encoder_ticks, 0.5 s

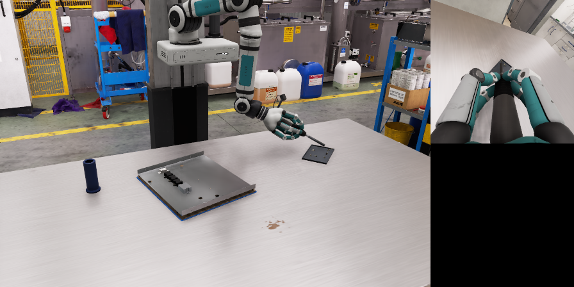R joints -23 68 117 -32 -70 113, 507 329 73, 51 76 -41, 65 -65 -40, 21, tips 0 -20 146, 18 -10 145, 14 12 145, -6 17 144, -17 -1 145. Torso joints 780. Base. Camera 1704 -528 650, -85 35 -40, 38 93 0
1782,2823,3376,1685,1251,3332,21,0,-20,146,18,-10,145,14,12,145,-6,17,144,-17,-1,145,780,0,0,2048

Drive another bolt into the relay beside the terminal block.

1799,2868,3350,1661,1196,3358,23,1,12,123,-21,7,109,-14,-18,110,13,-20,108,25,4,108,780,0,0,2048
